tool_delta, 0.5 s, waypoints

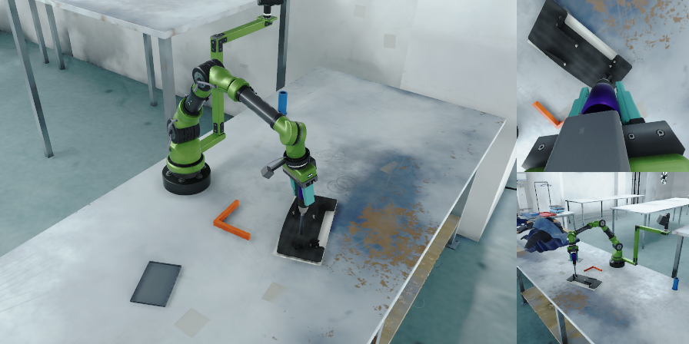R 149 807 1070, 21 97 12, 52 -1 -85, 42. Camera 1005, 2 56 83, 100 -3 0

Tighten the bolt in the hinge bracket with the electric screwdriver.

R492500521500500500490
